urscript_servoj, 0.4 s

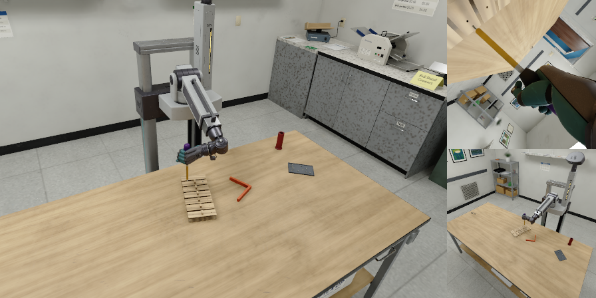R joints 6 71 41 -75 -98 15, 438 -247 950, -82 -56 -10, 57 -80 -20, 0, tips 36 64 102, 19 31 74, 5 29 74, -8 26 68, -20 28 68. Torso joints 675. Base. Camera 1591 -749 1815, -69 47 -55, 53 85 6
servoj([0.0999, 1.2423, 0.041, -1.3035, -1.7145, 0.2697])
rq_move(255)
set_thumb([0.036, 0.064, 0.102])
set_index([0.019, 0.031, 0.074])
set_middle([0.005, 0.029, 0.074])
set_ring([-0.008, 0.026, 0.068])
set_little([-0.020, 0.028, 0.068])
set_torso([0.675])
set_base([0.000, 0.000, 0.0000])

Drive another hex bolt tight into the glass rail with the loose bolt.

servoj([0.1056, 1.2197, 0.045, -1.3090, -1.7131, 0.2993])
set_thumb([0.035, 0.066, 0.102])
set_index([0.020, 0.030, 0.070])
set_ring([-0.009, 0.027, 0.063])
set_little([-0.017, 0.028, 0.053])
set_base([0.000, 0.000, -0.0001])
